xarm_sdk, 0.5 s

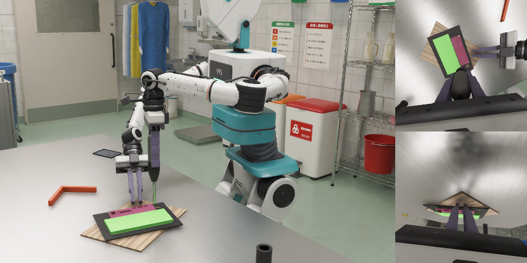R 523 170 785, 13 76 -64, -98 17 0, 13. L 482 253 948, 0 0 -100, -14 -99 0, 38. Base. Camera 830 1484 1400, -36 -89 -27, -93 37 1
right.set_servo_cartesian([522.7, 169.7, 784.9, 179.9, 50.3, -100.2])
right.set_gripper_position(90)
left.set_servo_cartesian([482.1, 253.2, 948.3, 180.0, 0.0, -7.9])
left.set_gripper_position(252)
base.move(0.0, 0.0, 0.0)

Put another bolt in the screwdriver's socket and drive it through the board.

right.set_servo_cartesian([522.5, 169.7, 780.7, 180.0, 50.4, -100.1])
left.set_servo_cartesian([482.1, 252.2, 945.3, 180.0, 0.0, -8.0])
left.set_gripper_position(185)
base.move(0.0, 0.1, 0.0)
